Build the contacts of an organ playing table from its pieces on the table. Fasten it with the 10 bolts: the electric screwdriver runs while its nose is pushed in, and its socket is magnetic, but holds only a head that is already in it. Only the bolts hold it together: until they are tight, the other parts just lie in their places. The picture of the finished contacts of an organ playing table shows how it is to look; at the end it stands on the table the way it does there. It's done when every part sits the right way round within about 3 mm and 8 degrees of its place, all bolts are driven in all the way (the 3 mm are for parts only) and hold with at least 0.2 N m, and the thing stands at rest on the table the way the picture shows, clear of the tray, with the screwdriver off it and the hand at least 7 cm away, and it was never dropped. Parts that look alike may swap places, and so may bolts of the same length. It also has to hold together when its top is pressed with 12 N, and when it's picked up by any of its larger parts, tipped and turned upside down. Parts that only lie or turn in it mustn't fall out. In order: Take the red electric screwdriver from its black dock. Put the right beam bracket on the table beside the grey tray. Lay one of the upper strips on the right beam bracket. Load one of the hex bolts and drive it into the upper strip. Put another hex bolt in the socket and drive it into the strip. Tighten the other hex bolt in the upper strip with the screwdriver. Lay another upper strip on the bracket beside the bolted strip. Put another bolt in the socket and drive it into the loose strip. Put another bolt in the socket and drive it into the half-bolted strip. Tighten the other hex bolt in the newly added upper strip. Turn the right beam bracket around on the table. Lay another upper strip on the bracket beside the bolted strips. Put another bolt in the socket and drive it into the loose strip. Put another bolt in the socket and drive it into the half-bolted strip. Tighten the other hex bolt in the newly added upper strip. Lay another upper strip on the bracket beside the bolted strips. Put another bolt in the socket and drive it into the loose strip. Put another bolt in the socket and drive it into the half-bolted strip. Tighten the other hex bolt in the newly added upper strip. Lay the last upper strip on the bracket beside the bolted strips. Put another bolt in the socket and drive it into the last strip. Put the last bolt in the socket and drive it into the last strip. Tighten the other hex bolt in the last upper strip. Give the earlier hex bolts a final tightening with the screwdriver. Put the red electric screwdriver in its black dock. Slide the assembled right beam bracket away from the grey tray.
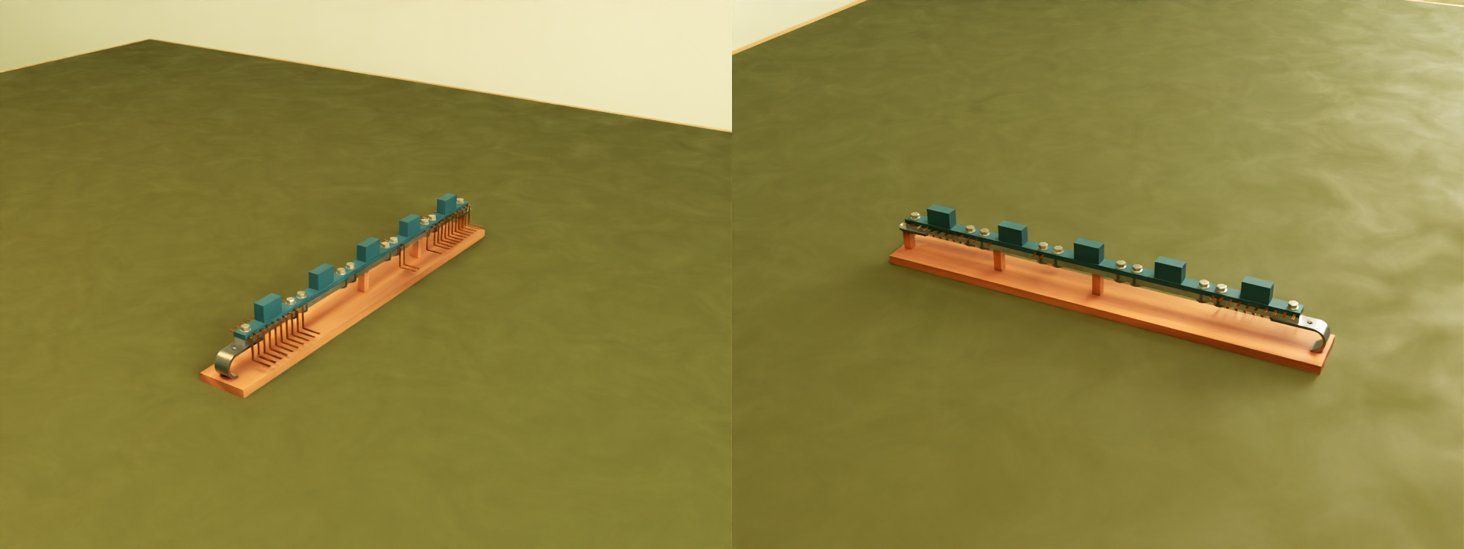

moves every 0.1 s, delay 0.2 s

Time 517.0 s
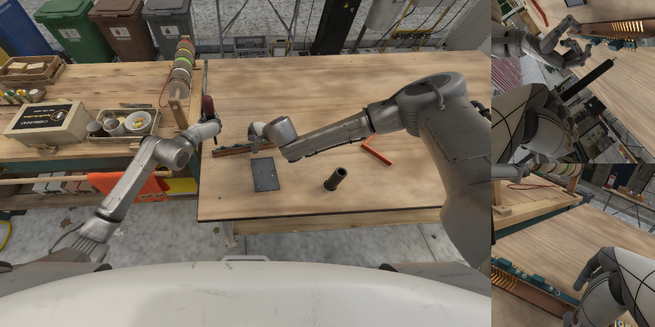C557 R506664381476597496477499597021t516525622i517577623m506547581r489543572e596569333 L467630391486506599401490487000t523432613i522455568m506457569r489459563e400631269 E500558

hold
hold
Lm501496498
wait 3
Li500500498r500498499
hold
hold
Lm499497498
hold
hold
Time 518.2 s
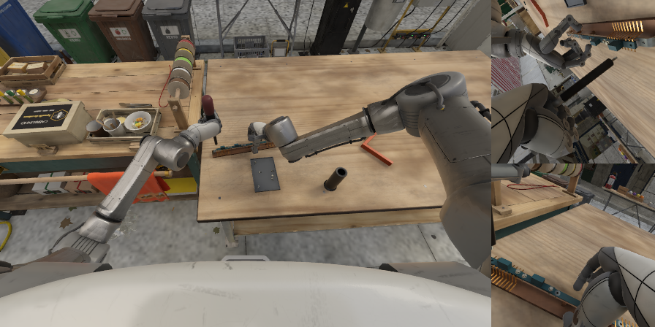C557 R506664381476597496477499597021t516525622i517577623m506547581r489543572e596569333 L467630391486506599401490487000t523432613i522455568m506457569r489459563e400631269 E500558

hold
Li499500499
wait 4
Li500500499
hold
Lm501497497
hold
